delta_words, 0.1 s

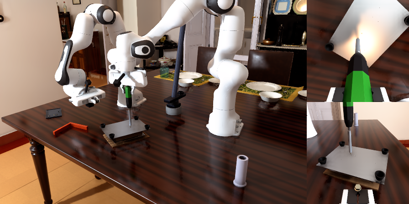R -333 478 1331, 75 10 -65, -66 0 -76, 2. L -134 382 1196, 0 100 -1, -90 0 43, 28. Camera 632, -1 35 94, 100 2 0

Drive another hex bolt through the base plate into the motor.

R right 0 close 2 L up 3 tipaway 0 close 28
